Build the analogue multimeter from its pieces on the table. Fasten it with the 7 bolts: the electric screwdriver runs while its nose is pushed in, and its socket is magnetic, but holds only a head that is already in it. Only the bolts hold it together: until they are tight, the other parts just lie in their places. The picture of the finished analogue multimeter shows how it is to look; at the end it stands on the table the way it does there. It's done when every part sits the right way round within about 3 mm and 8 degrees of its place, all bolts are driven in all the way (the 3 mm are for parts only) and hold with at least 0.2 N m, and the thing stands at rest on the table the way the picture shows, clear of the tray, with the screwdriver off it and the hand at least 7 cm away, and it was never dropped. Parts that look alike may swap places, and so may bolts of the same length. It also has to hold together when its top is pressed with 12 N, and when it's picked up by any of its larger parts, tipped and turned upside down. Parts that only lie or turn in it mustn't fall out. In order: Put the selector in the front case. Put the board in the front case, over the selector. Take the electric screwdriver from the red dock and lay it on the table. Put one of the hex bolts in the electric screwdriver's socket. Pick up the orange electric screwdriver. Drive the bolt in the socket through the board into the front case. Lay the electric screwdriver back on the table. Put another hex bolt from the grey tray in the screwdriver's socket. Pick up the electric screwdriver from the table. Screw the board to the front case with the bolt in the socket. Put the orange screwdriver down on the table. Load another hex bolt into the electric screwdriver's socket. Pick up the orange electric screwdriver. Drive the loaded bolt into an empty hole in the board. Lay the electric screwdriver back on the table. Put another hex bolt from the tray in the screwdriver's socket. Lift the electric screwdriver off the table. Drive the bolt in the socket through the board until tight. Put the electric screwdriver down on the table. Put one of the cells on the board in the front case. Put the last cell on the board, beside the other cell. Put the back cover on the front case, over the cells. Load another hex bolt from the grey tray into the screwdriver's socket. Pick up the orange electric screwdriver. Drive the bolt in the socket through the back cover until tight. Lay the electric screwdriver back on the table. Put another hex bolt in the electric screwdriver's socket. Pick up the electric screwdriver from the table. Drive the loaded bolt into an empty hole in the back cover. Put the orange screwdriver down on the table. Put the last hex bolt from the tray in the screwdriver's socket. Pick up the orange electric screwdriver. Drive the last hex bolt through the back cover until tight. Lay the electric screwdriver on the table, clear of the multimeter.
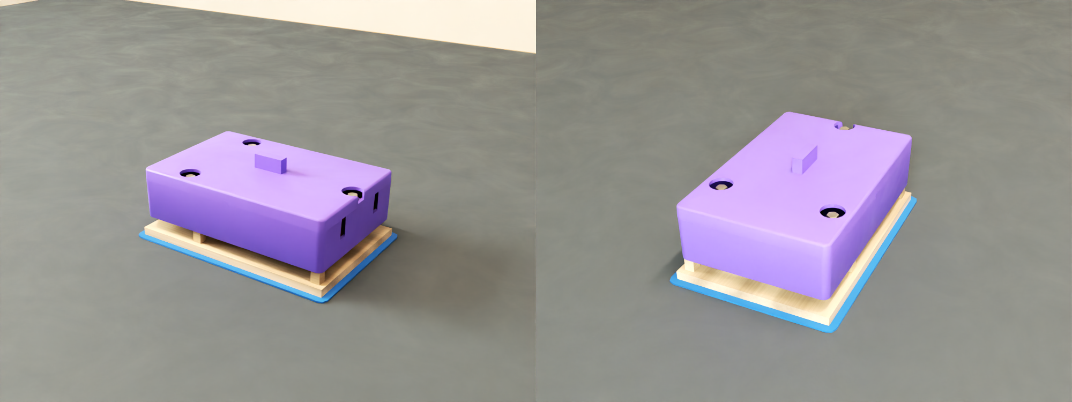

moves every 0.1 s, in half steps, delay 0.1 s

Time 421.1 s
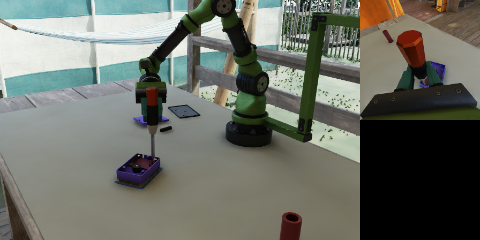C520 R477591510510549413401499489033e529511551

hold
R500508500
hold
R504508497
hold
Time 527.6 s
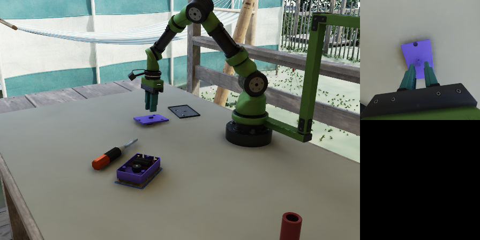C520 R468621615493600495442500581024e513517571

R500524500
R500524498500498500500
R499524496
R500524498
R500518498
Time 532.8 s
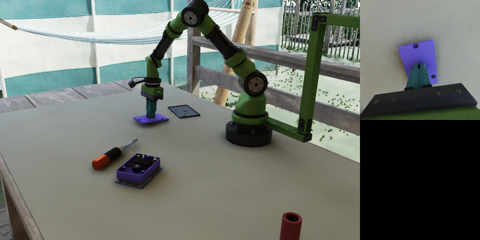C520 R468627614493600495441500581005e511520571

R475470477502464502500
R467476468504452499500
R463478461504444501500
R461482453502438502500
R462486447502436502500
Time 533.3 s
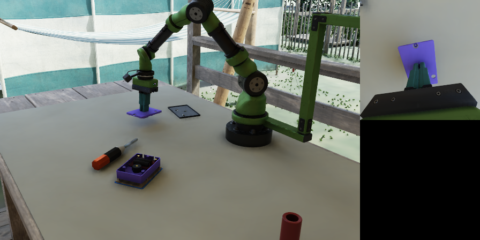C520 R461618607494600495416498555005e514517569

R464490446504434501500
R466492444502434502500
R467492441502434502500
R467492441502434502500
R469494441502434502500
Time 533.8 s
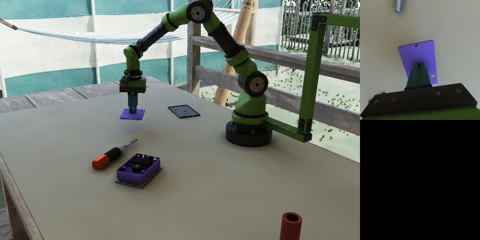C520 R451615591496600495401496490005e514517567

R471496441502434502500
R475496438503434504500
R477494437502434502500
R479494437502434502500
R480496435502434502500
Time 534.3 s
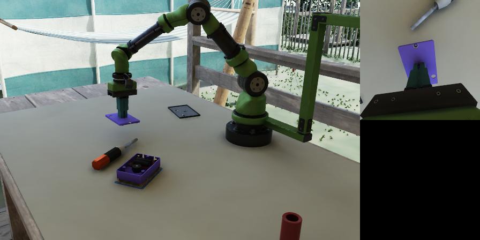C520 R444614576497600495421495438005e513519565

R482498434502434502500
R484498434502434502500
R488498433502434502500
R490498431502434502500
R491498430502434502500
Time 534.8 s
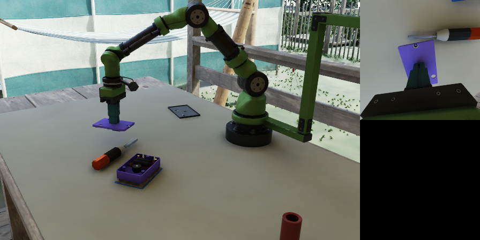C520 R440613558499600497472496404005e511521561

R493498430502434502500
R495500429502434500500
R499502427502436500500
R505500425500436502500
R511500424500434502500
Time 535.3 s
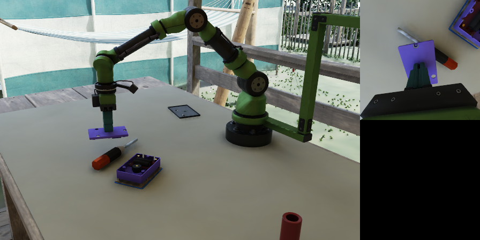C520 R439613539500600498533498406005e508524557

R515500423502434500500
R516498423502436500500
R519500426502440502500
R523502434502448502500
R526504448500460500500
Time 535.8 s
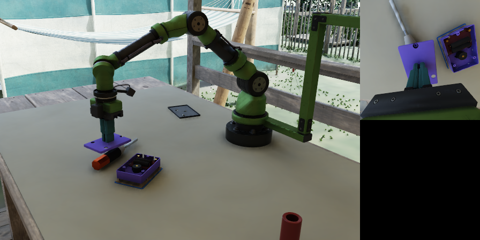C520 R443613519500600500581500441005e508527551

R525504464500472500500
R516502480500486500500
R505500493500496500500
R500500500
hold
